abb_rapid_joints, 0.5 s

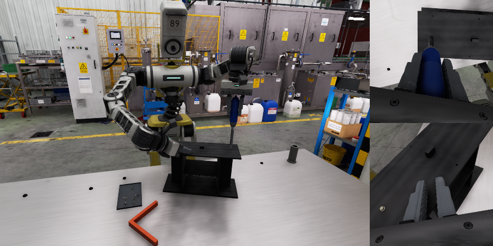R joints 74 18 -84 44 140 -83 82, 518 -21 204, -35 79 -50, 91 41 0, 14. L joints 116 25 -111 69 114 -90 10, 538 162 357, 1 0 -100, -49 -87 0, 30. Torso joints 447. Base. Camera 1197 -186 570, -92 21 -34, 22 97 1
T_ROB_R: MoveAbsJ [74.1,17.6,-84.3,43.6,139.9,-82.8,82.0], vmax, fine, tool0;
T_ROB_R: g_MoveTo 14.3;
T_ROB_L: MoveAbsJ [115.8,25.2,-110.6,69.0,114.5,-89.7,10.2], vmax, fine, tool0;
T_ROB_L: g_MoveTo 29.5;
Set_torso [447.4];
Set_base [0.0,0.0,0.0];

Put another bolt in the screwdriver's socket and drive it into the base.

T_ROB_R: MoveAbsJ [74.0,17.6,-84.4,43.5,139.8,-82.7,81.8], vmax, fine, tool0;
T_ROB_L: MoveAbsJ [115.8,26.4,-111.9,71.5,114.5,-87.9,10.9], vmax, fine, tool0;
T_ROB_L: g_MoveTo 0.0;
Set_torso [448.8];
